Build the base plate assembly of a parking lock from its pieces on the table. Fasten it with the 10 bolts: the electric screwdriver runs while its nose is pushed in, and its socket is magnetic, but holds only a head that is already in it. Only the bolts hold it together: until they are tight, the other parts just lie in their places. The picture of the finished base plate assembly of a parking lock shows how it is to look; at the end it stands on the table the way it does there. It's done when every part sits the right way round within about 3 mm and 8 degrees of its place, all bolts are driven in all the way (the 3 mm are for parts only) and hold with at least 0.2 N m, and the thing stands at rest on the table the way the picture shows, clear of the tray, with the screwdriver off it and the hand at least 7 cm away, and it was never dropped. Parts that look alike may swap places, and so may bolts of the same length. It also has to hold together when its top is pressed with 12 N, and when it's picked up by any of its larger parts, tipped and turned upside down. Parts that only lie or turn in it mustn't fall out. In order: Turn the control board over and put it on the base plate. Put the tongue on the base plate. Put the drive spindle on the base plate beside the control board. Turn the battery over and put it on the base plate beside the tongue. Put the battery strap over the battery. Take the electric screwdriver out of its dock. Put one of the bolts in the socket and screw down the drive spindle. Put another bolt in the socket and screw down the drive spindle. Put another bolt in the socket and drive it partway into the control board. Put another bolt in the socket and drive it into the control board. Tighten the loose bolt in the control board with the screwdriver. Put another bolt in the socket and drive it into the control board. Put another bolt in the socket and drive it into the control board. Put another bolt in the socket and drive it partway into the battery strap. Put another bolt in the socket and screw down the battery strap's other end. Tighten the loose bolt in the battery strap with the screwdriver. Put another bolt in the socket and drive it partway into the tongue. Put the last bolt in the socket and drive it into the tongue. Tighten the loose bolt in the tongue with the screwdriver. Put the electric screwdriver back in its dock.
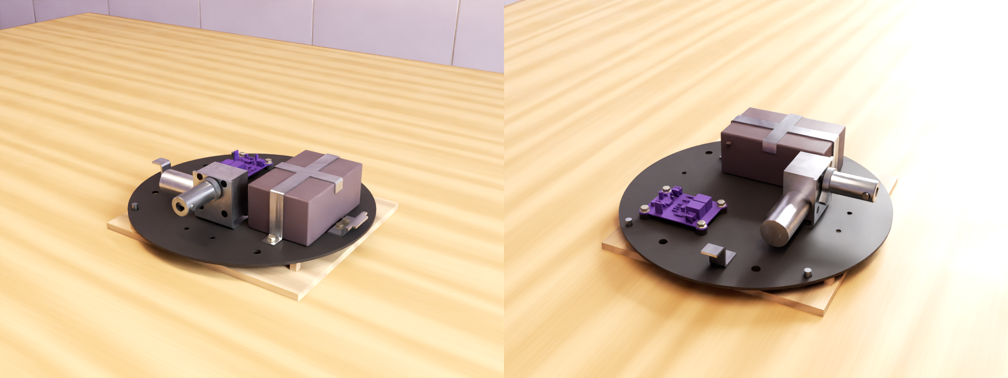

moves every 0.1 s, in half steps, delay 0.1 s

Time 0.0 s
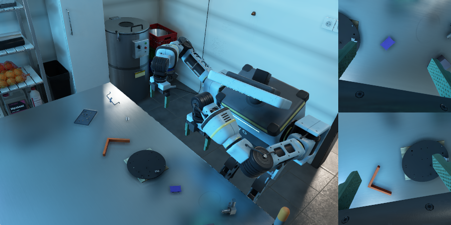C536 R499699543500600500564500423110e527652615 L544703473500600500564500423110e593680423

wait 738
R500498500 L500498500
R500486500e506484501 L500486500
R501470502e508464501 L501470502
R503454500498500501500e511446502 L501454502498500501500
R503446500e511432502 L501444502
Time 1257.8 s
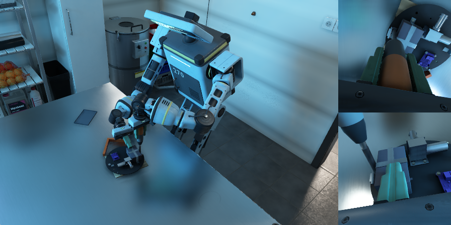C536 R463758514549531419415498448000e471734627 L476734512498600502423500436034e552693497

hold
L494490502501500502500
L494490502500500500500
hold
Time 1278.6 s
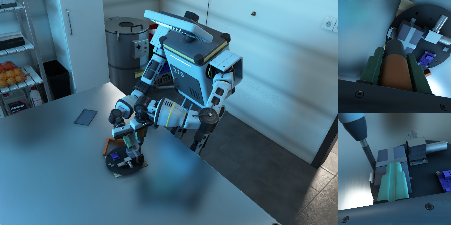C536 R463758515549531419415498448000e471734627 L478734510494600508422501437034e556690494

L506504485503498500500
L504504489502498499500e503494498
L501504494498498497500
L496504501494498495500
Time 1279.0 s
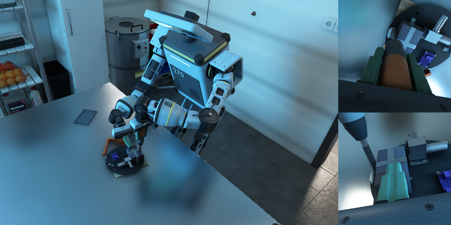C536 R463758515549531419415498448000e471734627 L478734510495600508423501437034e556690494

L494504505491500492500
L492504509490500490500
L492504509491500492500
L490504510491500492500
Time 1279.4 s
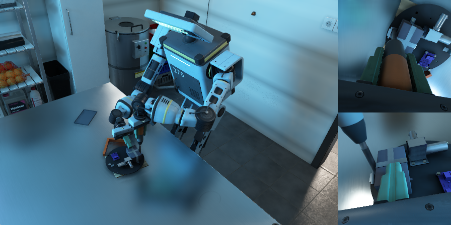C536 R463758514549531419415498448000e471734627 L476734512498600501423500436034e552688495

L488504511491500492500
L487504512491500492500
L487504512491500492500
L486504515491500492500
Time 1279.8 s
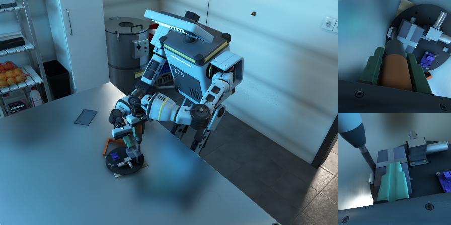C536 R463758514549531419415498448000e471734627 L475734515503600494423499436034e546687498

L486504515491500492500
hold
hold
L490506510
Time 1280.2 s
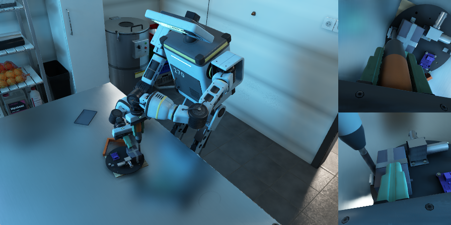C536 R463757514549531419415498448000e471734627 L474734516505599491424498435034e544687499

hold
hold
hold
hold
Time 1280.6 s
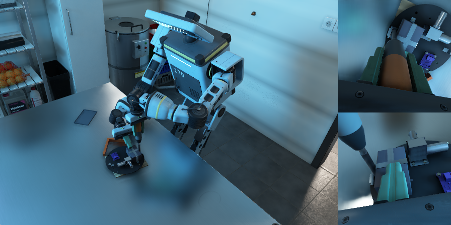C536 R463757514549531419415498448000e471734627 L474734516505599491424498435034e544687499

hold
hold
hold
hold
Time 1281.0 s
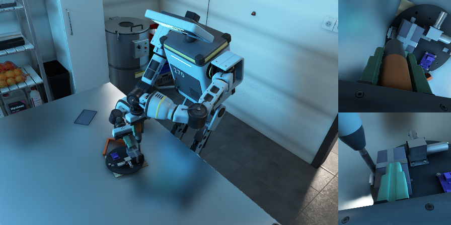C536 R463757514549531419415498448000e471734627 L474734516505599491424498435034e544687499

hold
hold
L492506506498502497500
L494506502500502497500
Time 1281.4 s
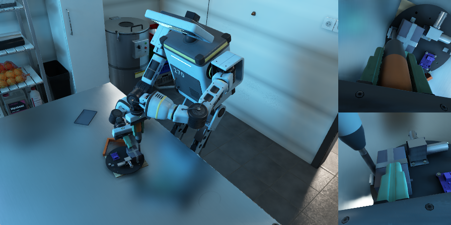C536 R463757514549531419415498448000e471734627 L474734516505599491424498435034e544687499

L498506497503502500500
L500504493504502502500
L503504488507502502500
L505506486508500504500
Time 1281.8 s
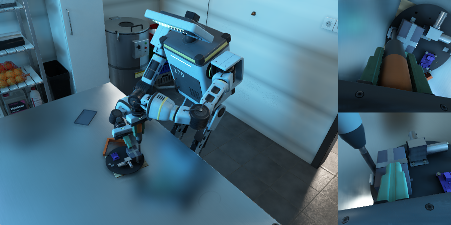C536 R463758514549531419415498448000e471734627 L475734515503600494423498436034e546688498

L507506482511500504500
L507504480511500504500
L507506480511500504500
L507506480511500504500
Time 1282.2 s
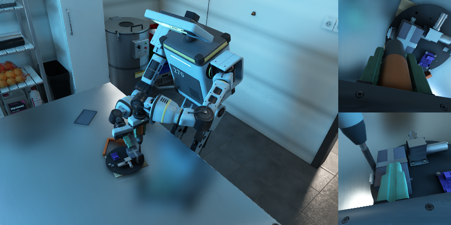C536 R463758514549531419415498448000e471734627 L476734512498600501423500436034e552689495

L509506478509500506500
L510506477509500506500
L509506478508500504500
L509506478
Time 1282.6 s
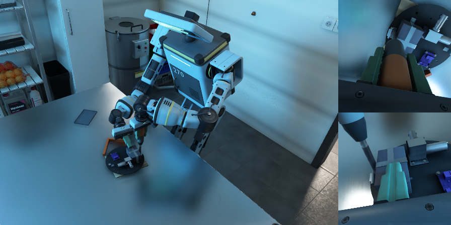C536 R463758515549531419415498448000e471734627 L477734510495600506422500437034e555690494

L507504480507498502500
hold
L505504484
hold
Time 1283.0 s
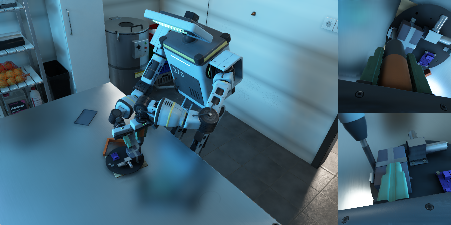C536 R463758515549531419415498448000e471734627 L478734510495600508422501437034e556690494

hold
hold
hold
hold
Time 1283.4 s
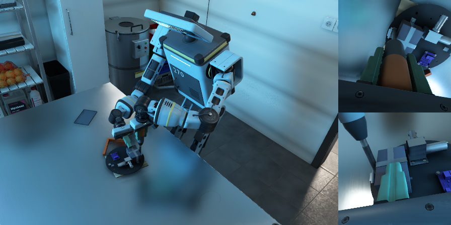C536 R463758515549531419415498448000e471734627 L478734510495600508422501437034e556690494

hold
hold
hold
hold
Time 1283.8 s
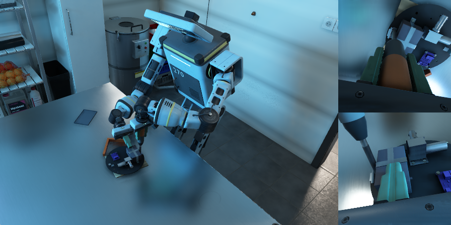C536 R463758515549531419415498448000e471734627 L478734510495600508422501437034e556690494

L505504486503498500500
L503504490500498497500
L499502496498498497500
L497502500494498495500
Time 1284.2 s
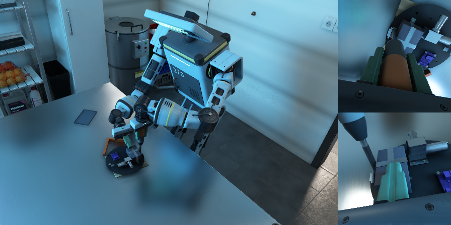C536 R463758514549531419415498448000e471734627 L478734510495600507423501437034e556690494

L494502505492500493500
L492504506491500492500
L492504503494500495500
L494504502496500495500
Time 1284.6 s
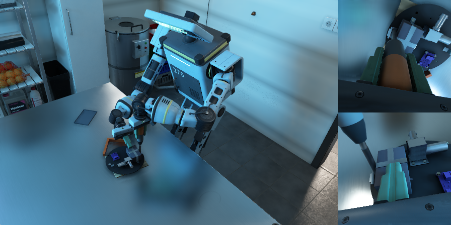C536 R463758514549531419415498448000e471734627 L476734512498600501423500436034e552689495

hold
L496504498498500497500
Le496492498
hold
